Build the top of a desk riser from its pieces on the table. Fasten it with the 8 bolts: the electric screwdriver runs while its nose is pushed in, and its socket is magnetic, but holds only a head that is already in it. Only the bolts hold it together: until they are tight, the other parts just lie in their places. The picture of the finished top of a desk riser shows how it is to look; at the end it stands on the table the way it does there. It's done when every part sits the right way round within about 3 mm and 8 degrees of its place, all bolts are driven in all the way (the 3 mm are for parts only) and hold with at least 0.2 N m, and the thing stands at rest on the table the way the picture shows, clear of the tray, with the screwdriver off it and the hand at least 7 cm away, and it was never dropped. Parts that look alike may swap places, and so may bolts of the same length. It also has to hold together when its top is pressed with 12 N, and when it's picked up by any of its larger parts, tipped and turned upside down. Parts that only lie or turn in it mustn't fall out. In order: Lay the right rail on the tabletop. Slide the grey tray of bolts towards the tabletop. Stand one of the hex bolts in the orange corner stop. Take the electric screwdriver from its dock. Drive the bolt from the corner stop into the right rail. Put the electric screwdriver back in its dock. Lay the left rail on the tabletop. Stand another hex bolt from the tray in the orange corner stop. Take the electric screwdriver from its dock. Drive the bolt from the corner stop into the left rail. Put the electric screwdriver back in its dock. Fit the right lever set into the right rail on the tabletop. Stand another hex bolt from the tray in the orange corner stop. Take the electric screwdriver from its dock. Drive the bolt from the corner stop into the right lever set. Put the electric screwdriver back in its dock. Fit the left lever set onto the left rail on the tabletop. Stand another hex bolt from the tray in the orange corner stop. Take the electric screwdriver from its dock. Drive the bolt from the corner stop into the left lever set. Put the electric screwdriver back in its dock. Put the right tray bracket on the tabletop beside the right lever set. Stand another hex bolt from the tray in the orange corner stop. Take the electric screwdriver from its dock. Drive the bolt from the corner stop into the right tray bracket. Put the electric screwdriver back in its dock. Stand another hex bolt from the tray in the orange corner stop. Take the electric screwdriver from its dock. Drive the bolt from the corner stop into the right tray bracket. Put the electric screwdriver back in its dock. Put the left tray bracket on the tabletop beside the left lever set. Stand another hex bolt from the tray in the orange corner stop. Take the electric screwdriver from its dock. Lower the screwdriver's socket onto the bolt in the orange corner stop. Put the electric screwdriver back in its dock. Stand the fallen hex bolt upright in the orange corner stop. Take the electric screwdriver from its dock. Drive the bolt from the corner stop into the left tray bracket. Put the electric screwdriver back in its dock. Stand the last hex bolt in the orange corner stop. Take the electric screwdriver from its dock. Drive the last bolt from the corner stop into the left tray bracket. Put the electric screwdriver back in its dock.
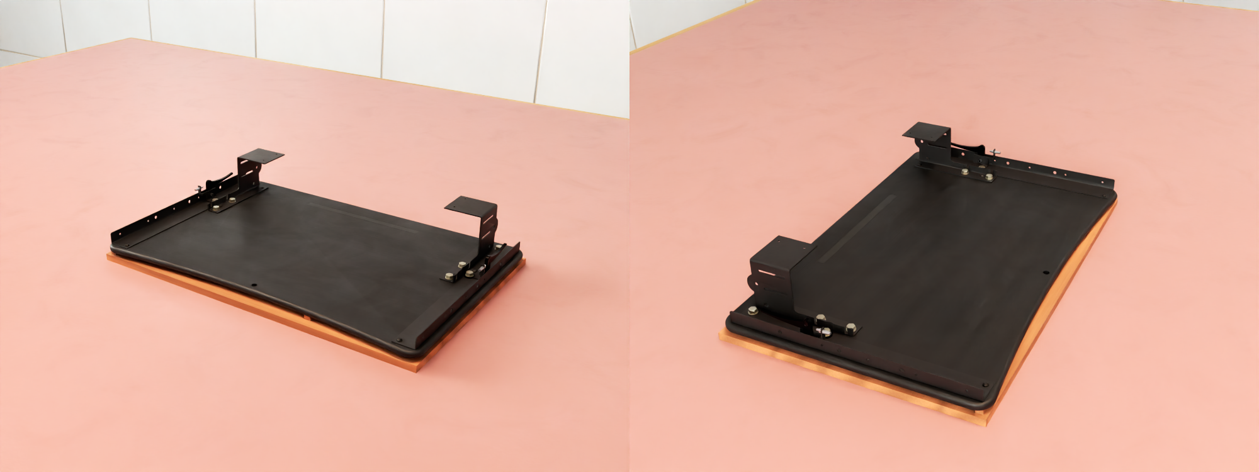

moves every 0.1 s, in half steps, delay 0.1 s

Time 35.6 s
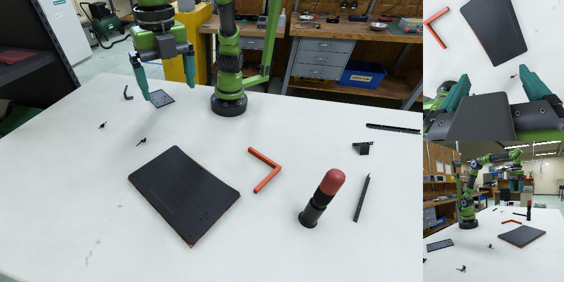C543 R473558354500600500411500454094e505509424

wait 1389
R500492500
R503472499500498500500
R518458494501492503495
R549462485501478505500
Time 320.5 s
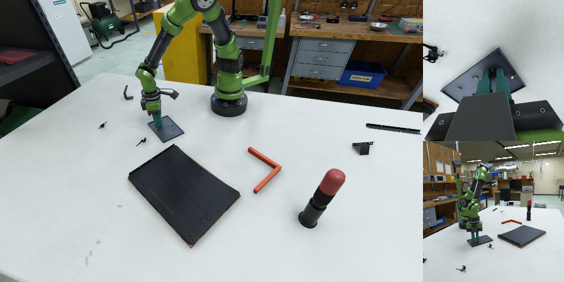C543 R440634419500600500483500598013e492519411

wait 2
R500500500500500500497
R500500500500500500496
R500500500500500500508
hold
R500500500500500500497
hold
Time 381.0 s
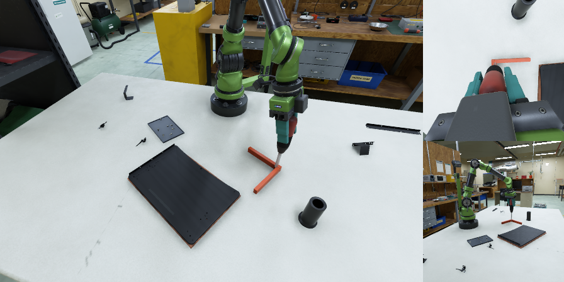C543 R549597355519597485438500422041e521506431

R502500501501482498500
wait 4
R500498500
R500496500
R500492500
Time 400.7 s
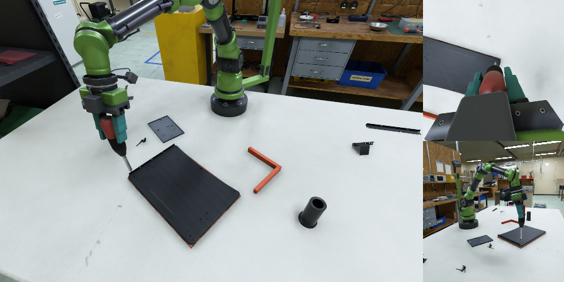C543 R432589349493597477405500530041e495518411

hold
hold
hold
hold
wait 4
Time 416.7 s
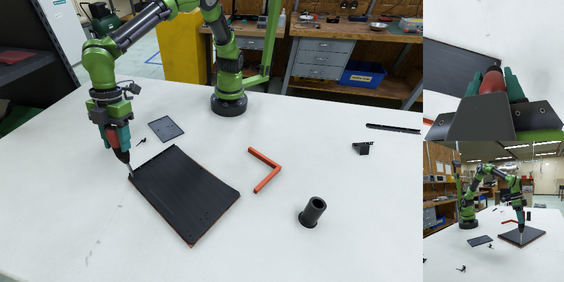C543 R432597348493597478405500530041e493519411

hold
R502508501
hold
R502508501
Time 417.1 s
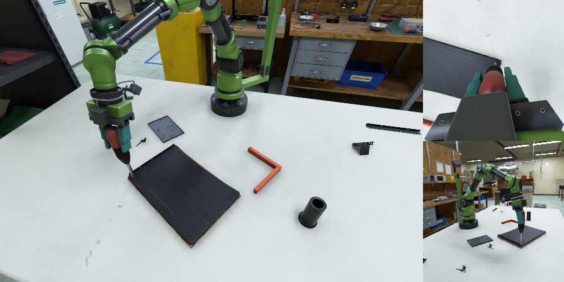C543 R432597349492597477405500530041e493519411

hold
hold
R500508500
hold
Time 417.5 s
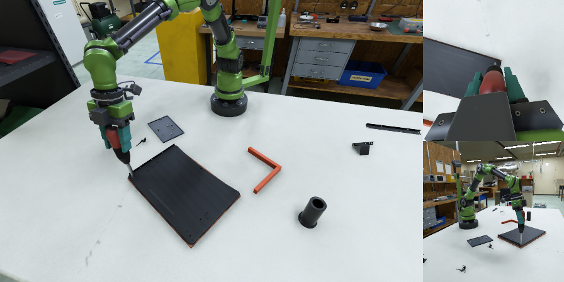C543 R432597349492597477405500530041e493519411

hold
hold
hold
hold
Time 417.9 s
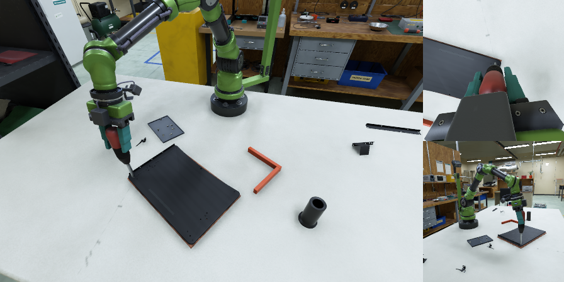C543 R432598348493597477405500530041e493519411

hold
hold
hold
hold
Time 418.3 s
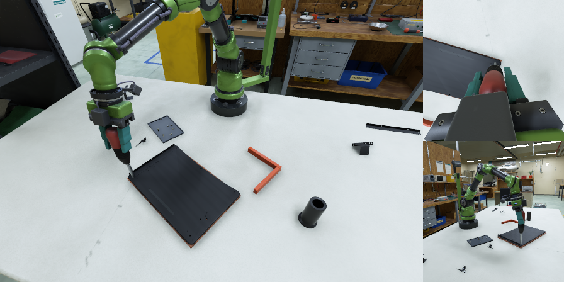C543 R432598348493597477405500530041e493519411

hold
R502506501
hold
hold
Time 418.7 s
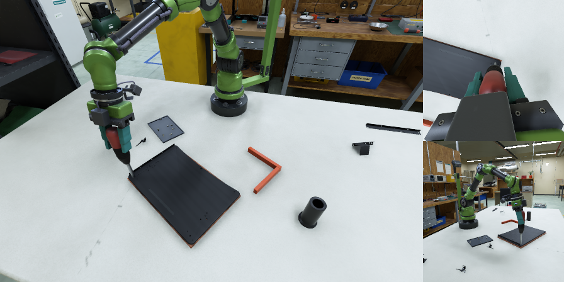C543 R432598349493597477405500530041e493519411

R502508501
hold
hold
hold
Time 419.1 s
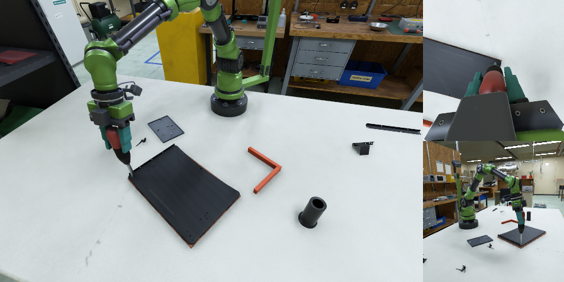C543 R432598349492597477405500530041e493519411

hold
hold
hold
hold
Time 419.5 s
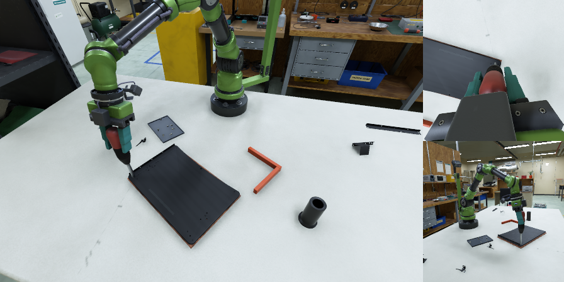C543 R432598349492597477405500530041e493519411

hold
hold
hold
hold
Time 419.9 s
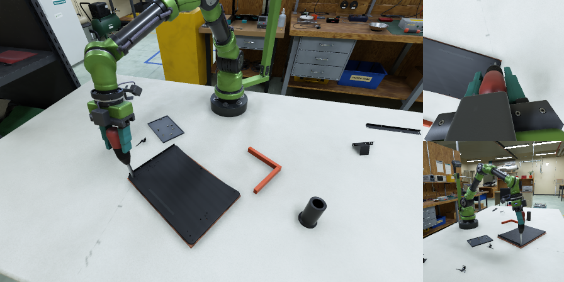C543 R432598349492597477405500530041e493519411

hold
hold
hold
Re491502504
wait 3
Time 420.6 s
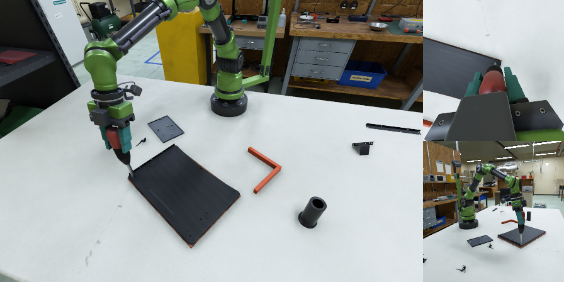C543 R432598349492597477405500530041e492519412

R502508501
hold
R500510500
hold
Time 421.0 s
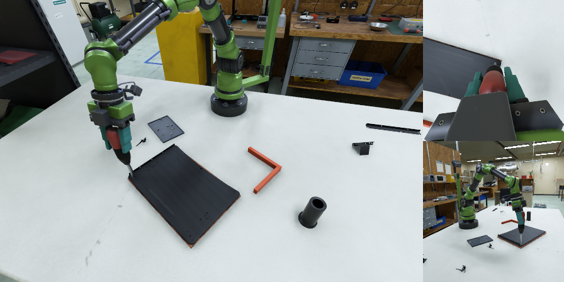C543 R432598349492597477405500530041e492519412

hold
R502508501
hold
hold
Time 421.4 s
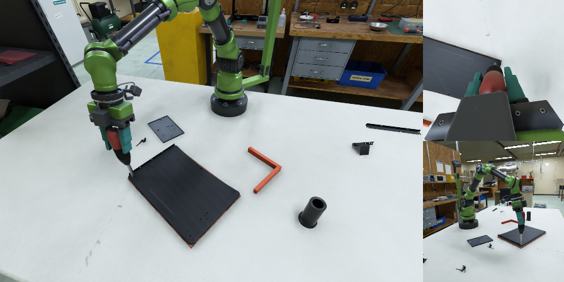C543 R432598349493597477404500529041e492519411

hold
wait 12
R500504500
R500498500
R500496500
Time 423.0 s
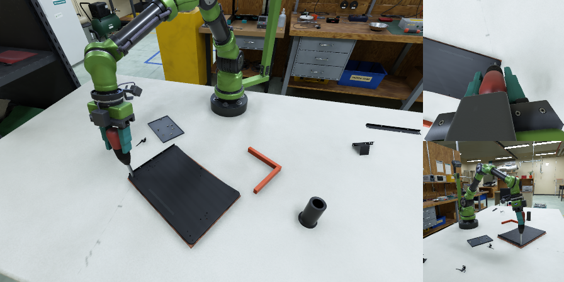C543 R432598348493597477405500530041e492519411

R500496500
hold
hold
hold
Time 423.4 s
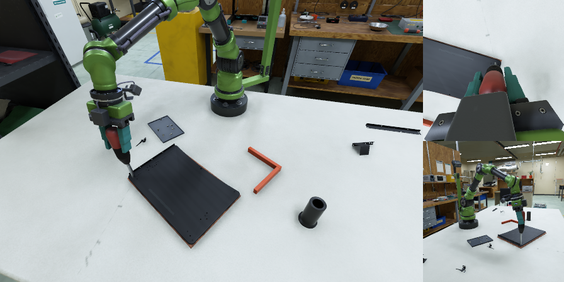C543 R432598348493597478405500530041e492519411

hold
hold
hold
hold
R500498500
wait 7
R505498499502500504500
R511498497502500508500
R514498497503500511500
R514498497504500512500
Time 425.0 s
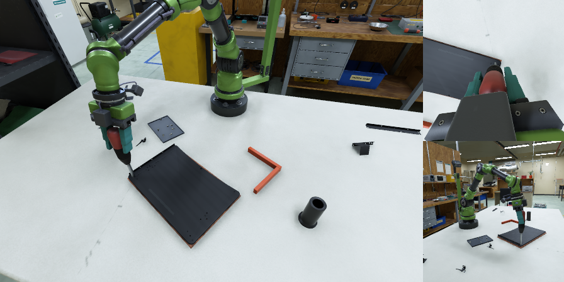C543 R433598348489597479405496530041e494518411

R516500496505500515500
R518500494505500515500
R518500494507500516500
R519502495506500518500
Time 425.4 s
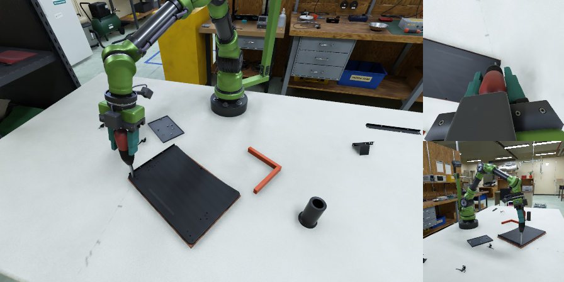C543 R437598347479596482406485529041e499517411

R519502495506500518500
R518502494507500516500
R516502496505500515500
R514502497505500515500
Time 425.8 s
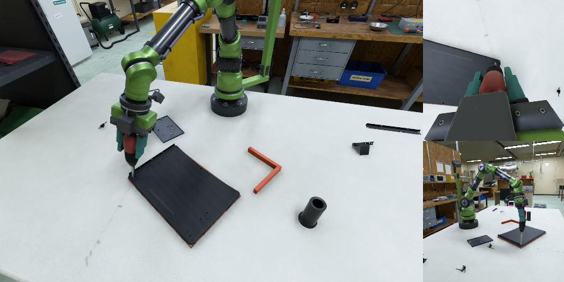C543 R441599346467593486409472529041e506516410

R511502497504500512500
R508502498505500508500
R503500499502500504500
R502498501
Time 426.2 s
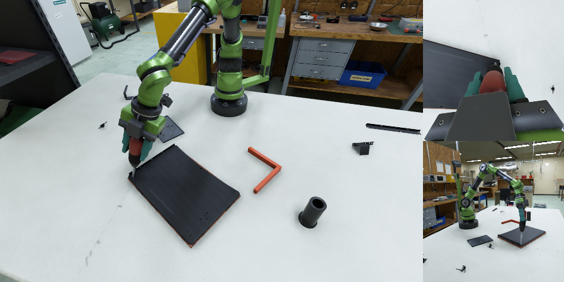C543 R444600345459590488411463528041e511516408

R499494502
R502490501
R505482499
R508474495
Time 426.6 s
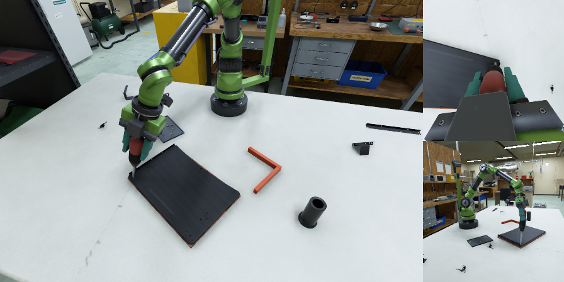C543 R444599345458590489411463528041e511516409

R509470496
R508474498
R504486498
hold
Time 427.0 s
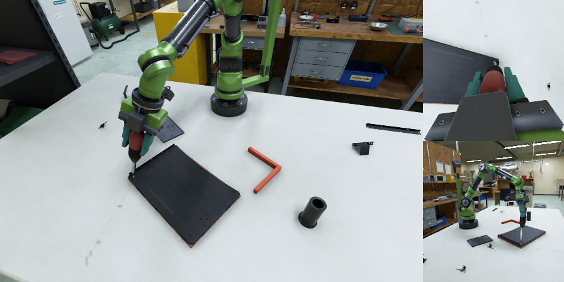C543 R446593344458590489412463528041e512515411

R500498500
hold
Re494496506
hold
hold
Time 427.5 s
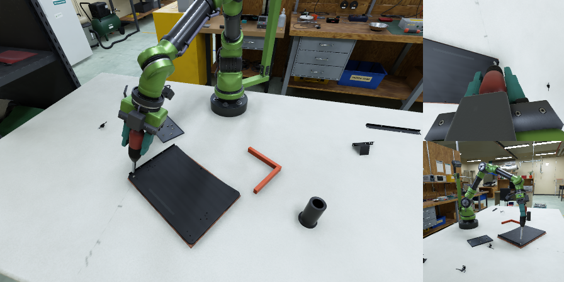C543 R446593344458590489412463528041e511515411

hold
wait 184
R511492497500498500500
R527480493498494499500
R552470485498490496500
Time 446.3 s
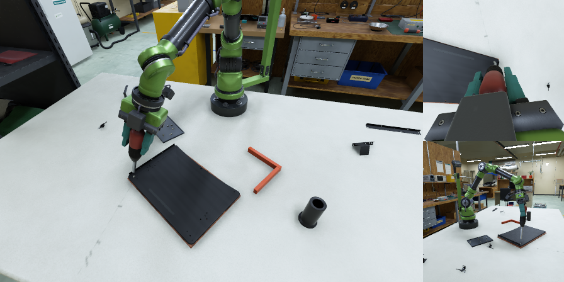C543 R446592344459590489411463527041e511514412

R578466475499486495500
R593466470498482492500
R597466472499480490500
R597468475499480490500
